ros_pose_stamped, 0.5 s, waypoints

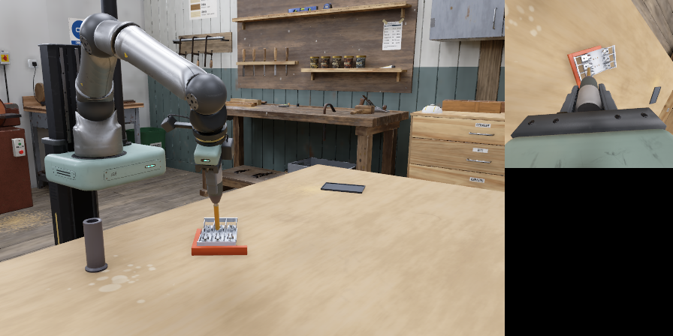R 617 -94 187, -28 38 -88, -43 77 46, 36. Base. Camera 1271 -803 430, -60 77 -22, 79 61 0
pose: {position: {x: 0.6166, y: -0.0937, z: 0.1866}, orientation: {x: 0.251, y: -0.938, z: -0.223, w: 0.087}}
gripper: {position: 0.0365}
base: {forward: 0.0000, left: 0.0000, turn_left: 0.000}

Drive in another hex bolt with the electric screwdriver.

pose: {position: {x: 0.6061, y: -0.0702, z: 0.1913}, orientation: {x: 0.253, y: -0.945, z: -0.192, w: 0.076}}
gripper: {position: 0.0004}
